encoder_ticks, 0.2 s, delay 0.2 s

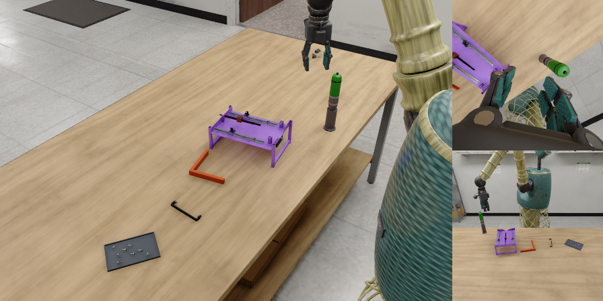R joints 158 12 -66 118 18 -45 1, 326 -718 300, -4 0 -100, -99 -16 4, 56. Torso joints 606. Base. Camera 414 646 946, 14 -78 -61, -99 -15 -3
3845,2190,1301,3387,2257,1538,2064,56,606,0,0,2048

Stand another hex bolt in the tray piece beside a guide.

3849,2191,1438,3384,2177,1555,1922,51,606,0,0,2048
